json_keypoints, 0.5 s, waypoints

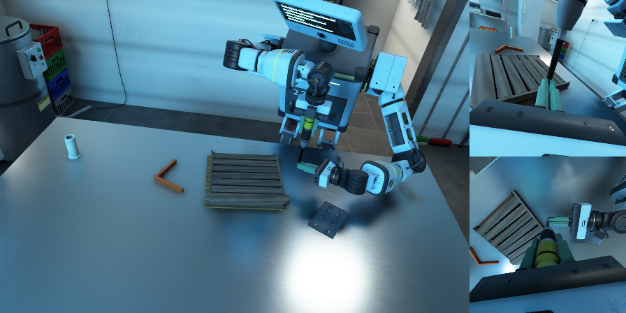R 452 28 267, 0 0 -100, -1 100 0, 32. L 453 38 112, -20 -97 -16, -98 20 0, 2. Base. Camera 1493 109 937, -74 -24 -63, -36 93 7
{"right": {"points": [452.1, 28.8, 386.6, 451.9, 2.2, 266.7, 451.6, 54.4, 266.5]}, "left": {"points": [477.1, 153.7, 130.3, 442.5, 39.8, 111.6, 463.7, 35.4, 111.6]}, "base": [0.0, 0.0, 0.000]}

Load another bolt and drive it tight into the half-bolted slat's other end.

{"right": {"points": [452.2, 27.6, 388.2, 452.1, 10.2, 268.2, 452.0, 44.8, 268.2]}, "left": {"points": [476.7, 153.2, 131.9, 441.5, 39.3, 114.2, 463.8, 34.7, 114.3]}, "base": [0.1, -0.2, 0.000]}
